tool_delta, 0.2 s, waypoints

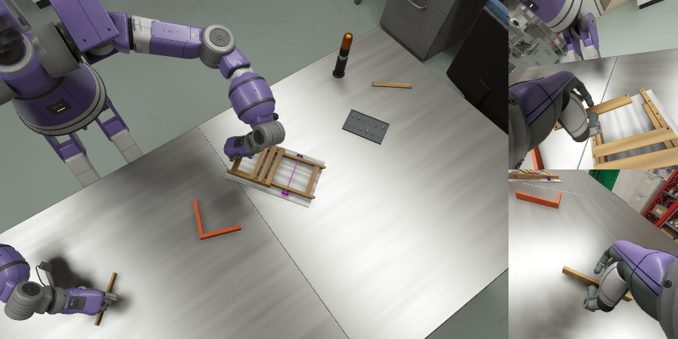R -472 1082 146, 4 97 23, 98 1 -19, 16, tips 17 25 106, 17 68 108, 6 43 74, -10 40 66. L -76 1018 565, 4 100 3, 97 -3 -22, 5, tips 17 -32 107, 19 -61 108, 7 -45 63, -10 -43 56. Base. Camera 1100, -3 89 45, 100 3 0

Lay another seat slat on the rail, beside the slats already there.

R500500500500500500501t500500501i500500500m500501499r500500500 L525523519483510509495t501491496i501508496m500500500r500500500 B500500500
